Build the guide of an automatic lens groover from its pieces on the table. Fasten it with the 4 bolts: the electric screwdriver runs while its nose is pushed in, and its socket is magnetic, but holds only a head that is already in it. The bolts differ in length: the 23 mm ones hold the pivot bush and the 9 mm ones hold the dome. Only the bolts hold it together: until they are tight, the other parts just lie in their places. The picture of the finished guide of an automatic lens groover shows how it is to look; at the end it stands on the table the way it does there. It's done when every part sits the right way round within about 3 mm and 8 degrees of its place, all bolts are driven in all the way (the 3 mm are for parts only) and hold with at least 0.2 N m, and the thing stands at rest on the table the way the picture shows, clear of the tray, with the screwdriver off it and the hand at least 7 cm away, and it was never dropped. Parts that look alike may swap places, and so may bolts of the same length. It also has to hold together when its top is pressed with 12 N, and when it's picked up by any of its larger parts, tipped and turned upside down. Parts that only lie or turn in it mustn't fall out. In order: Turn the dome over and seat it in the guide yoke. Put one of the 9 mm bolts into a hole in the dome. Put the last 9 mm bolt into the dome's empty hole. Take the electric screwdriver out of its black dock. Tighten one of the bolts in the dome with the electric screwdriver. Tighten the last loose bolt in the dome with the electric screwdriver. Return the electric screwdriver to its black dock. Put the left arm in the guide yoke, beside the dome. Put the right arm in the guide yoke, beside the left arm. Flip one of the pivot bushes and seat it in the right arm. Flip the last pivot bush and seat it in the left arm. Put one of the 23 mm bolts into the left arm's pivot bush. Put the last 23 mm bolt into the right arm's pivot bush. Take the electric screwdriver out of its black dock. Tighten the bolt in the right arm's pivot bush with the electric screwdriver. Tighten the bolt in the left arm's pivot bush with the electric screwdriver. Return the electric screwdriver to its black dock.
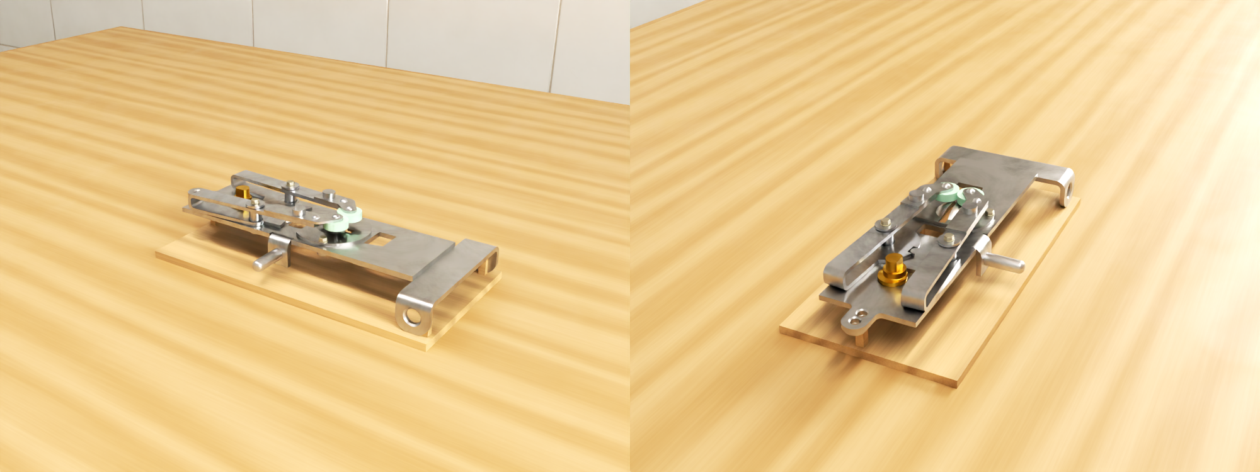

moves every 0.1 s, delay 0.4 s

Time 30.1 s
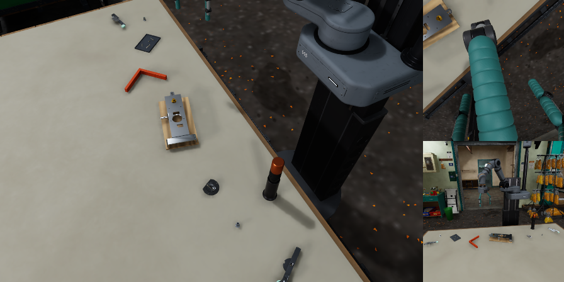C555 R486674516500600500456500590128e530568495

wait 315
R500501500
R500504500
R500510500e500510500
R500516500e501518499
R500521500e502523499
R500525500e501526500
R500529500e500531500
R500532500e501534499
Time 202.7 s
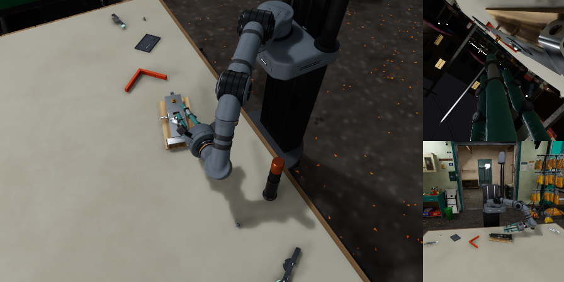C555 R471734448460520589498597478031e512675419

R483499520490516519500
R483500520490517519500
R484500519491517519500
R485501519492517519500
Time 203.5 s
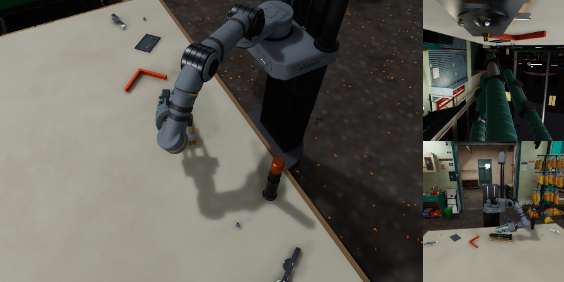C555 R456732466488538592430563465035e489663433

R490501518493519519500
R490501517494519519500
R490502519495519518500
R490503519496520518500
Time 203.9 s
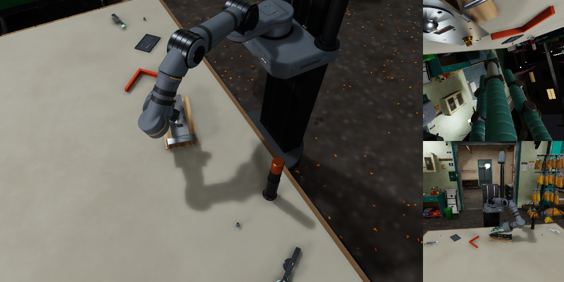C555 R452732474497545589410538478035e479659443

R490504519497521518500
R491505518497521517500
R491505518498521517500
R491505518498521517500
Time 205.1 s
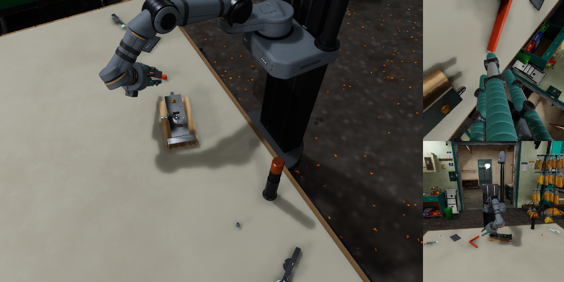C555 R439737497526568569431463562035e459651474

R492504516500524514500
R491505517501524513500
R492504517502524512500
R493504517502524512500
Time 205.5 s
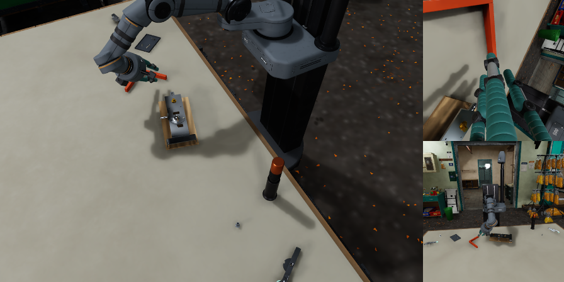C555 R436739505531576558470450581035e456649484

R493503517502524513500
R493502518502524514500
R492501518502523513500
R492502518502523513500
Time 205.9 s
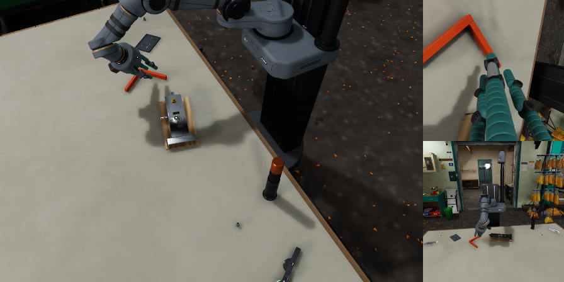C555 R432741513535581547511446583035e452648494

R492502518503524512500
R493501519502525512500
R492501519502525511500
R493501518502525510500
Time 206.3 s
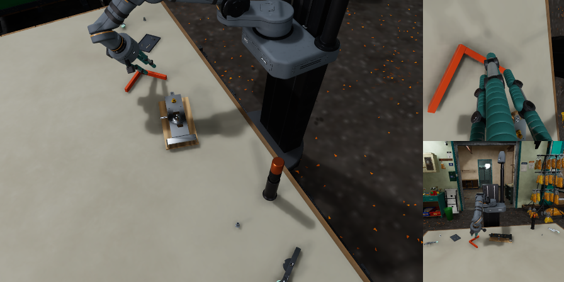C555 R429742520534586538550450570035e451645505

R493502517502525510500
R493502517501525509500
R493501518501526509500
R492501519502526508500
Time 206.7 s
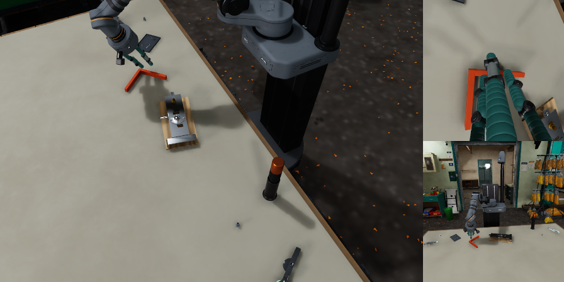C555 R425743529531591529580459543035e450643515

R493501520502526508500
R494501520502526508500
R495501522502525508500e506497522
R495501523503525509500
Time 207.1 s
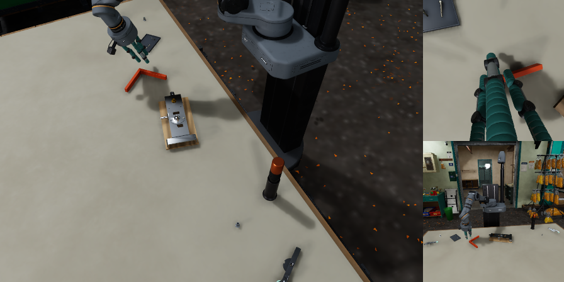C555 R422743536528594519595470507035e451641524

R496501523503526509500
R496500523502526508500
R496501524502526507500
R495501524502526508500
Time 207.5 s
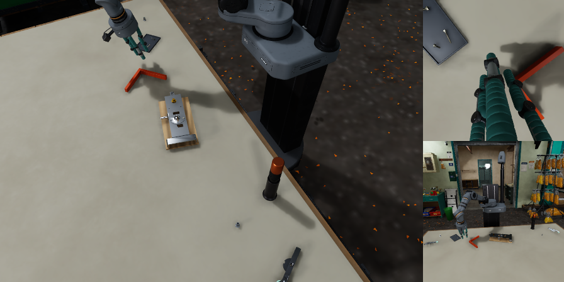C555 R420744546523597512593482469035e452640533

R496502523501526508500
R496501524500526507500
R495501523500526506500
R494501523500526506500
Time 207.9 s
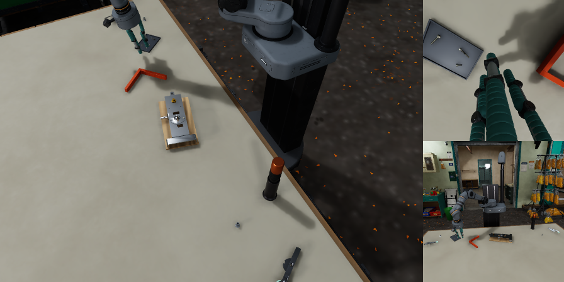C555 R418744556515599508575494434035e454638542

R495502522499526506500
R495501522498525506500
R496501519498520505500
R498500513499514503500
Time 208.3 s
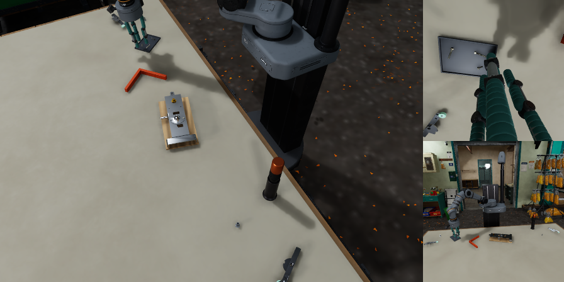C555 R416745566507600504543501410035e456637550

R499500506500507501500
hold
R500500500500500500500
hold
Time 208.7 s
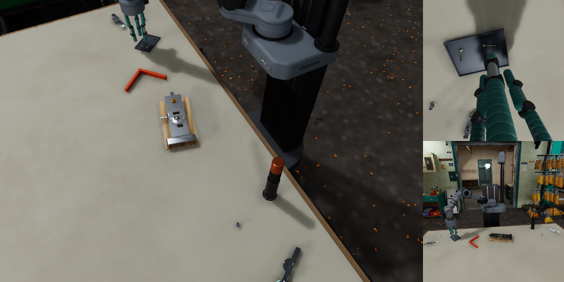C555 R414745575501600500510500401035e458638557

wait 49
R500500500500500501497
R500501500501500501500
R501503500502500501488
R501506499504499502500
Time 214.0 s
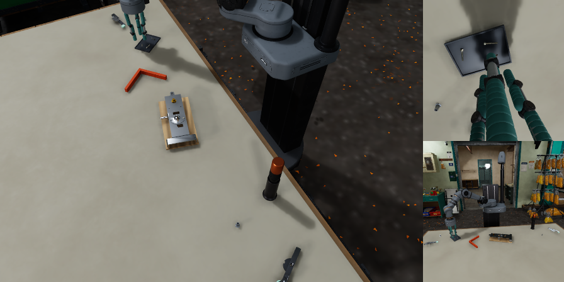C555 R414745576500600500506500400035e459638558

R502508499506498503489
R502510500506498503500
R502510500506499503496
R501510499504499502500
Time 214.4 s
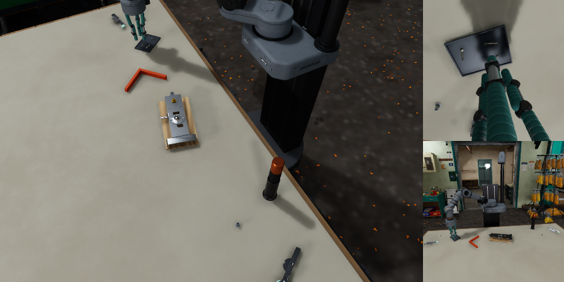C555 R414746576498600502507502400022e459637558

R500509499502499501500
R501508500
R500505500
R500502500
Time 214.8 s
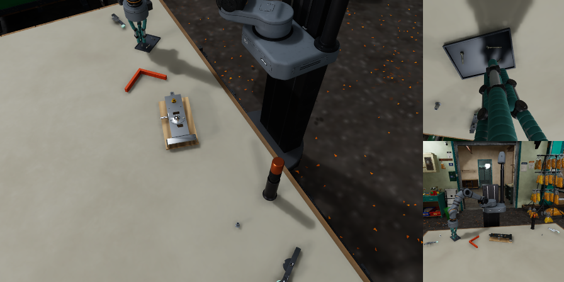C555 R415751575494599511509511401013e459636554

hold
hold
hold
hold
